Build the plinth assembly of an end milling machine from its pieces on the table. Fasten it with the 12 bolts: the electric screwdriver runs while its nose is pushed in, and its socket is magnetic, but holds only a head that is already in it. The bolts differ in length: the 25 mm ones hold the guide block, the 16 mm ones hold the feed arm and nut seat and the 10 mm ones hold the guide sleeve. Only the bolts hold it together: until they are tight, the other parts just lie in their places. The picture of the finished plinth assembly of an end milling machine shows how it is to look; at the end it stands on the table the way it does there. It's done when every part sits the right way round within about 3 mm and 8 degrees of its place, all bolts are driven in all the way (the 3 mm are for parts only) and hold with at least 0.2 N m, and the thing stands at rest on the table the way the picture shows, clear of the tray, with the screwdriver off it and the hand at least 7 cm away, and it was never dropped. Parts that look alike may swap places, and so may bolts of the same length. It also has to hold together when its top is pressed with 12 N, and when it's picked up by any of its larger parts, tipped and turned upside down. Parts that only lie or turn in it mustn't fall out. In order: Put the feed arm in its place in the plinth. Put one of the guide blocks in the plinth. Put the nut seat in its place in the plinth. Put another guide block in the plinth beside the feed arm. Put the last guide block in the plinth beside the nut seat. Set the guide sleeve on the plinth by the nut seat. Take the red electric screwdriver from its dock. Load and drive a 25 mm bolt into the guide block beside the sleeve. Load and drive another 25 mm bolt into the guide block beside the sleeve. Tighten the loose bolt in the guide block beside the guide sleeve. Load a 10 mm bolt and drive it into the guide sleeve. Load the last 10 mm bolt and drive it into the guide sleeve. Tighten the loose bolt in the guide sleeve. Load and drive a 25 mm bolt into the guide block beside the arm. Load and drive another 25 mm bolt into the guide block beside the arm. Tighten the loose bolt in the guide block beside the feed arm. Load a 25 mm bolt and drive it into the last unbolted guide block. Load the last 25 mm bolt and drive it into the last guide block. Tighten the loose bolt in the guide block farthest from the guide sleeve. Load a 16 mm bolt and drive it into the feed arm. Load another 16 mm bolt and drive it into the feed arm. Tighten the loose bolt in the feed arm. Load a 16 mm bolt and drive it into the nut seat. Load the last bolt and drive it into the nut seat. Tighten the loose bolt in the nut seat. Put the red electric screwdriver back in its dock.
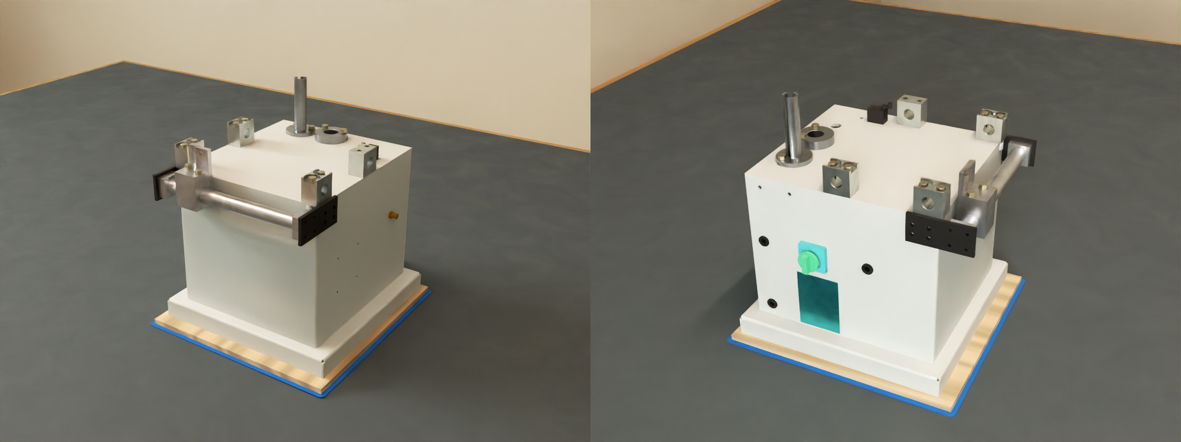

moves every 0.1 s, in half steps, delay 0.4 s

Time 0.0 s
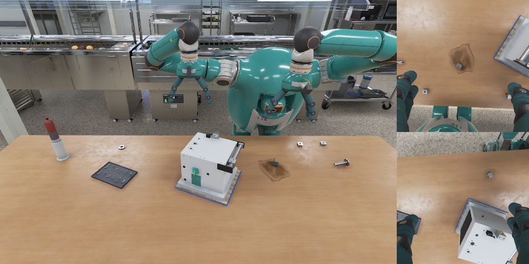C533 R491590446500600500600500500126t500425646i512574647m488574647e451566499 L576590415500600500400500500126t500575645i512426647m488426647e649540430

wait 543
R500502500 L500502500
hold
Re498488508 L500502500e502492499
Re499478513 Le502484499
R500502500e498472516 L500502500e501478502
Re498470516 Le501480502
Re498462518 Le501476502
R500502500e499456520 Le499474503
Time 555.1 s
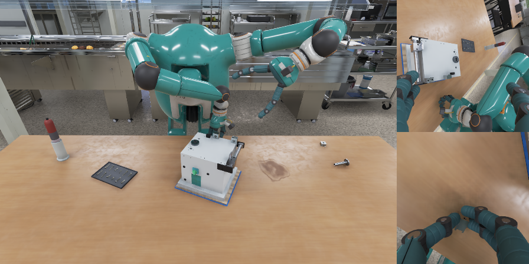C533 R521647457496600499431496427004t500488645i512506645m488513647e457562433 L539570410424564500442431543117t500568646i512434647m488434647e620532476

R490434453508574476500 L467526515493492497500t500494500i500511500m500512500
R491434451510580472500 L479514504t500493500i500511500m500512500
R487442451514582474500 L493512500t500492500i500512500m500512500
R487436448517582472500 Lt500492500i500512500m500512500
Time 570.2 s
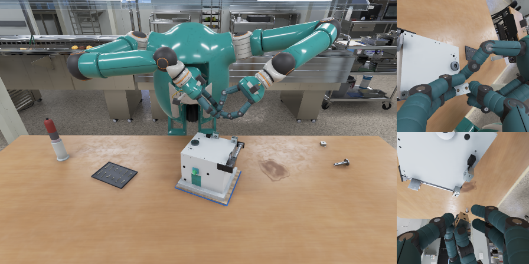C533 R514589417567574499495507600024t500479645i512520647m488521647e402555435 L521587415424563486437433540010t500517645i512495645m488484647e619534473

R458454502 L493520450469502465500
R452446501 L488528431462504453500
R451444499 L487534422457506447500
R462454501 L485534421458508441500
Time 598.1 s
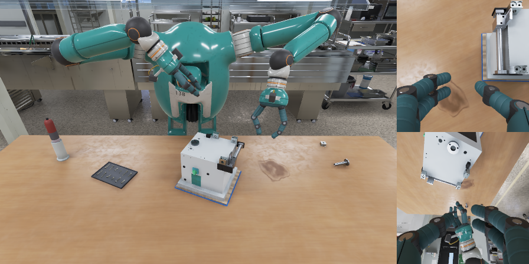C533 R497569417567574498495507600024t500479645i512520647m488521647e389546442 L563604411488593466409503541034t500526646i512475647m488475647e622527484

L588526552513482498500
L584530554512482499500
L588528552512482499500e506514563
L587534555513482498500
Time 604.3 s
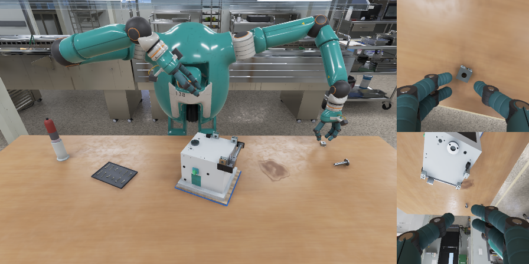C533 R497569417567574498495507600024t500479645i512520647m488521647e389546442 L646646463503600500402503482030t500524645i512477646m488477646e628533512

L501502502
Lt500498500i500502500m500502500
Lt500495500i500506500m500506500
hold
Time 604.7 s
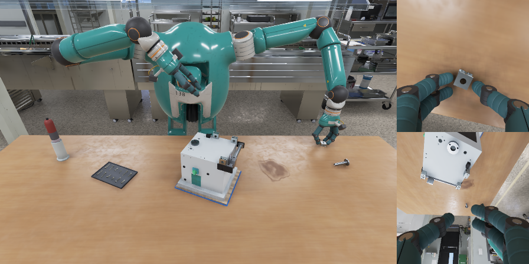C533 R497569417567574498495507600024t500479645i512520647m488521647e389546442 L646650463503600500402503482028t500523645i512478647m488478647e628534508

Lt500495500i500506500m500506500
Lt500495500i500506500m500506500
Lt500495500i500506500m500506500
Lt500500499i500501500m500506500
Li500500499m500506500
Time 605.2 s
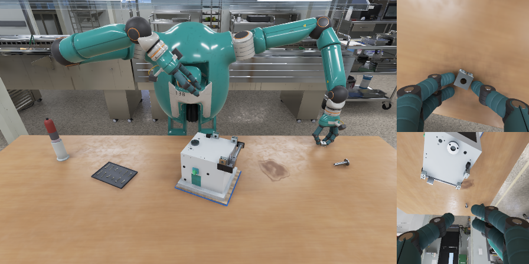C533 R497569417567574498495507600024t500479645i512520647m488521647e389546442 L646650463503600500402503482021t500520646i512481647m488482647e628534508

Lm500506500
Lm500506499
Lt500498500i500504499m500501499
Lt500496499i500506498m500501498
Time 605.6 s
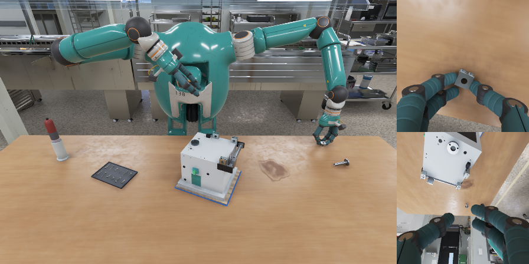C533 R497569417567574498495507600024t500479645i512520647m488521647e389546442 L646650463503600500402503482015t500518646i512484648m488489647e628534508

Li500505499
Lt500496499
hold
hold
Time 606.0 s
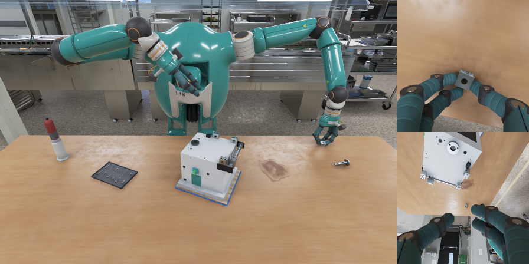C533 R497569417567574498495507600024t500479645i512520647m488521647e389546442 L646650463503600500402503482012t500518645i512484647m488494646e628534508

hold
Li500505498
hold
hold
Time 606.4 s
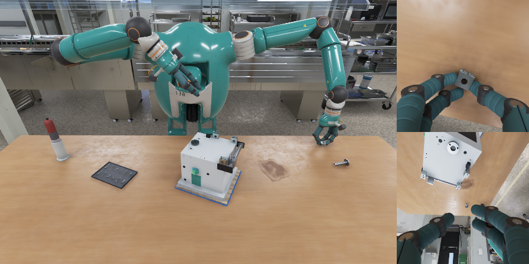C533 R497569417567574498495507600024t500479645i512520647m488521647e389546442 L646650463503600500402503482011t500517645i512484647m488494645e628534508

hold
hold
hold
hold
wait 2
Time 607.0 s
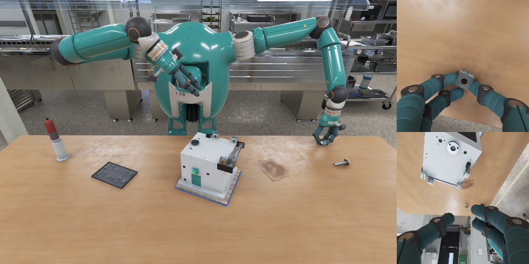C533 R497569417567574498495507600024t500479645i512520647m488521647e389546442 L646650463503600500402503482011t500517645i512485647m488494645e628534508

hold
hold
hold
hold
hold
Li500504499
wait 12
Rt500499500i500501500
R502500496506508498500 L500494500
R502502489514516496500i500502500m500501500 L499484498
R504502481524532493500t500499500i500501500 L494470494499502503500
R505504475538546489500 L485456488498502504500
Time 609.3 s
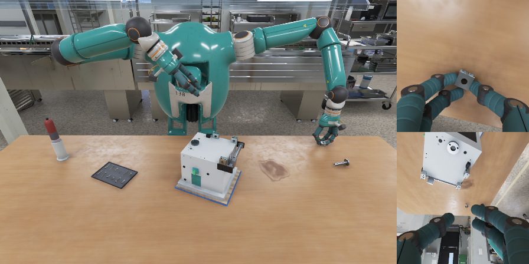C533 R497569417567574498495507600024t500479645i512520647m488521647e389546442 L646650463503600500402503482011t500517645i512484647m488494645e628534508

R509504470546554486500 L466450475493506504500
R510506464550558485500 L444450460490510507500
R510506464552558484500 L431450450488512511500
R510506464554556483500 L426450444486512512500
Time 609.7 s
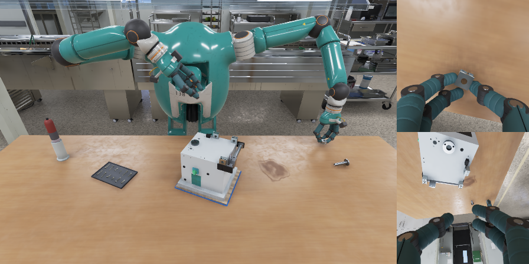C533 R498569413570571496517488598027t500478645i512521647m488521647e389546442 L645644462502600499402502482011t500517645i512484647m488494645e628533513

R511506466554554483500 L428452442486514512500
R512506468554554480500 L427452445486514512500
R514506471548548482500 L424452445485514510500
R518510473540538485500 L421454447485514510500
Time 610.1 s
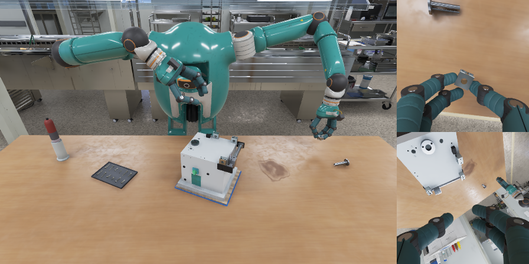C533 R500571406576565491551450571027t500477645i512521647m488522647e389547442 L631633451495599490401494491011t500517645i512484647m488494645e627531517

R518510481527524489500 L419456448483514511500
R517512489514512496500 L419458448483514511500
R511506498 L418458449482514509500
R504502499 L414458451482514509500
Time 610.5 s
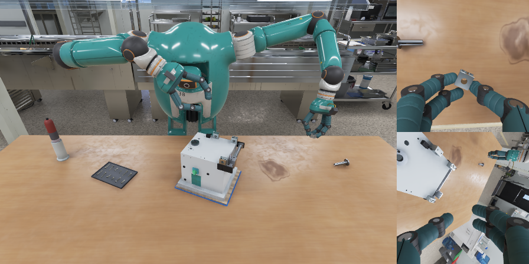C533 R503572399580559487560425528027t500477645i512521647m488522647e391548441 L614623439487597480401487502011t500517645i512484647m488494645e627531517

L414458454482514509500
L412460455479514509500
L412460458479514509500
L412458462481514508500
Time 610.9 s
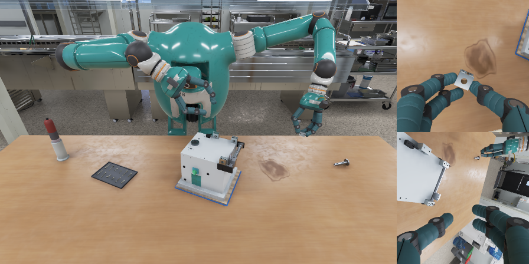C533 R506573398580558486560422520027t500477645i512521647m488522647e393549440 L599615430479593471403482513011t500517645i512484647m488494645e627531514

L412460465481512508500
L412462465481512508500
L408464467478512507500
L406464467478512507500
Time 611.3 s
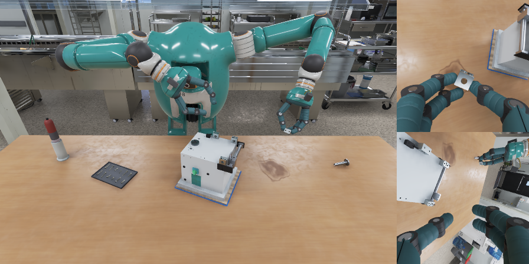C533 R506574398580558486560422520027t500477645i512521647m488522647e393549440 L577605419468586460406478528011t500517645i512484647m488494645e627531506

L403462471478512507500e487492444
L403462471477512506500
L402462472477512506500
R500504500502500499500 L403470474477512506500e474496429
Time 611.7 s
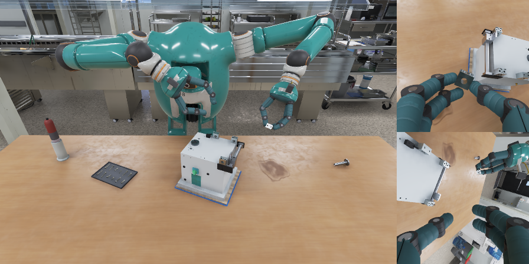C533 R506574398580558486560422520027t500477645i512521647m488522647e393549440 L560598412461579452410479538011t500517645i512484647m488494645e626530499

L404468475477510506500
L406468479477510506500
L424482484482508505500e472512440
L446482488485504503500
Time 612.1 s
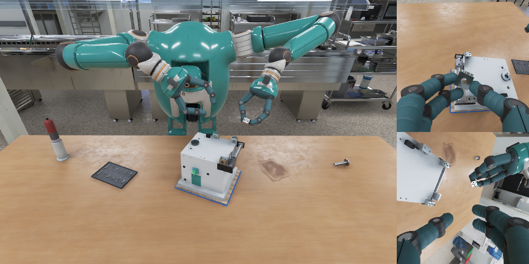C533 R506574398580558486560422520027t500477645i512521647m488522647e393549440 L536589405453567443415483550011t500517645i512484647m488494645e621529481

L471490496491502501500
hold
hold
hold
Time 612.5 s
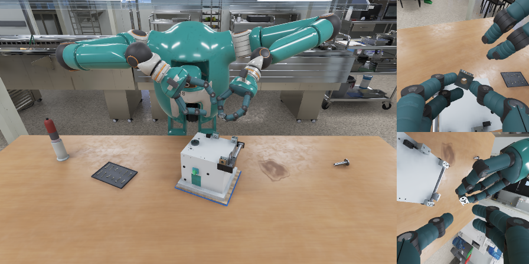C533 R506575398580558487560422519027t500477645i512521647m488522647e393550440 L519584401448558438419487557011t500517645i512484647m488494645e615531468

hold
hold
L500500500
hold
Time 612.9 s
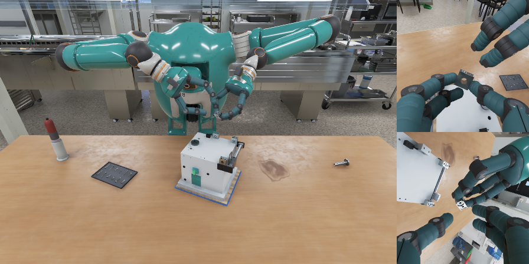C533 R506574398580558486559422520027t500477645i512521647m488522647e393549440 L517583401447556437419488558011t500517645i512484647m488494645e615531468

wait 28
Ri500499500m500499500
R503502501502502499500t500501500
R507508500503502498500
R515514497504502495500i500499500m500498500
R522520497506502494500t500504499i500497499m500496499
R524522496505502497500i500497499
